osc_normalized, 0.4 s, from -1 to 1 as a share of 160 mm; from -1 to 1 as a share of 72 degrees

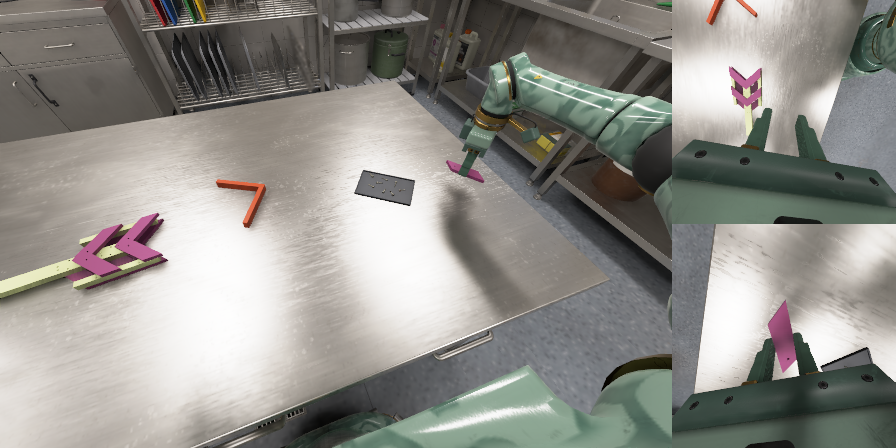R 576 -502 61, 0 0 -100, -61 80 0, 27. L 458 286 373, 4 -10 -99, -100 4 -5, 34. Base. Head -18 52. Camera 189 -24 489, 58 -19 -79, -32 -95 0

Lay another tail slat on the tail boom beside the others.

[0.000, 0.000, 0.000, 0.000, 0.000, 0.000, 1.00, -0.188, -0.089, -0.127, 0.045, -0.039, -0.559, 0.38, 0.000, 0.000, 0.000, 0.000, 0.000]
